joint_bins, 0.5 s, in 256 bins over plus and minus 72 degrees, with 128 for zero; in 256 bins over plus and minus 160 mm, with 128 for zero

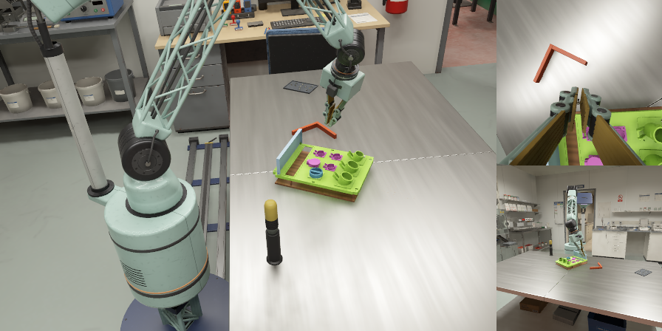R joints 38 31 114 34 40 125, 647 -324 899, 23 28 -93, -15 -94 -32, 6. Torso joints 6. Base. Camera -683 -901 1708, 66 49 -57, 54 -84 -9

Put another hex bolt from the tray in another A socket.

141 131 120 107 141 149 0 128 128 128 128
